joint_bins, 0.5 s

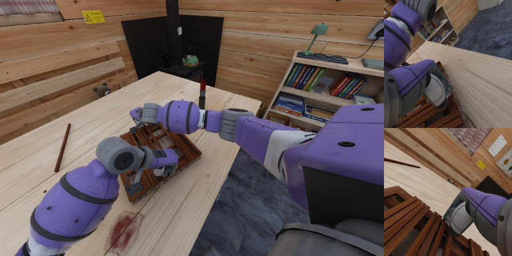R joints 85 30 -66 78 20 -46 51, 699 -115 51, 30 4 -95, 94 13 31, 0, tips 21 44 80, 18 47 124, 6 44 75, -10 40 66. L joints 71 14 -59 107 58 -78 -20, 385 -113 53, 0 1 -100, 2 100 1, 0, tips 21 -44 80, 17 -49 125, 6 -44 74, -10 -40 66. Torso joints 379. Base. Head -37 45. Camera 167 -49 500, 56 -42 -71, -60 -80 0

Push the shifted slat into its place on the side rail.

128 128 128 128 128 128 128 0 128 128 128 128 129 128 128 128 128 128 128 128 128 128 128 128 128 128 128 0 128 128 128 129 129 128 128 128 128 128 128 128 128 128 128 128 128 128
